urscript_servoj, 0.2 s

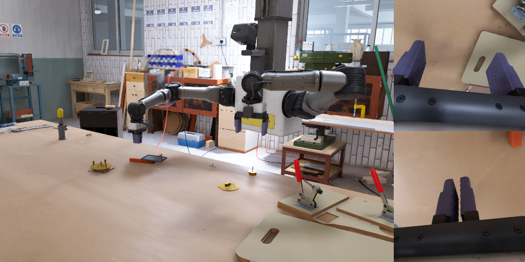R joints 91 82 -103 100 88 -78 -92, 433 -530 90, 0 1 -100, 94 34 0, 8. L joints 122 51 -112 108 115 -90 73, 470 261 291, -8 -2 -100, -34 94 1, 86. Torso joints 238. Base. Camera 1444 1005 557, -67 -71 -22, -73 69 1
servoj([1.5874, 1.4335, -1.7952, 1.7511, 1.5428, -1.3636, -1.6025]) # right
rq_move(235) # right
servoj([2.1371, 0.8906, -1.9522, 1.8889, 2.0031, -1.5634, 1.2696]) # left
rq_move(23) # left
set_torso([0.238])
set_base([0.000, 0.000, 0.0000])

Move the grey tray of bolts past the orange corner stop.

servoj([1.5829, 1.3846, -1.7748, 1.8151, 1.5332, -1.3817, -1.5501]) # right
rq_move(138) # right
set_base([0.000, 0.000, -0.0001])
